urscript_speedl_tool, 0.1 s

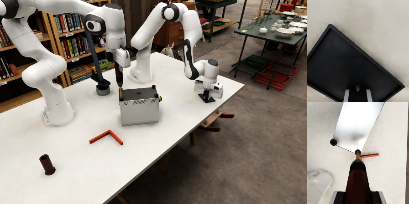R -171 458 941, -1 100 0, 55 1 -83, 34. L 384 831 1210, 3 100 4, 85 0 -53, 2. Camera 847, 0 58 81, 100 0 0

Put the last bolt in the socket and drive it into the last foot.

speedl(in_tool([0.000, 0.000, 0.010, 0.00, 0.00, 0.00]), a=5) # right
rq_move(180) # right
speedl(in_tool([0.000, 0.000, -0.030, -0.01, 0.07, -0.08]), a=5) # left
rq_move(237) # left
